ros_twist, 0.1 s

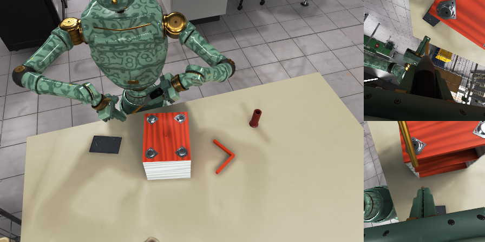R 459 -24 220, 1 52 -85, 100 -1 0, 2. L 462 114 350, 6 -87 -48, 97 17 -19, 36. Base. Camera 1204 206 1219, -58 3 -82, 7 100 -2

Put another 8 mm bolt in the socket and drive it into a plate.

right_twist: {linear: {x: 0.007, y: 0.027, z: 0.032}, angular: {x: 0.00, y: 0.00, z: 0.00}}
right_gripper: {position: 0.000}
left_twist: {linear: {x: 0.000, y: -0.030, z: -0.032}, angular: {x: 0.00, y: 0.00, z: 0.00}}
left_gripper: {position: 0.026}
cmd_vel: {linear: {x: 0.000, y: 0.000}, angular: {z: 0.00}}
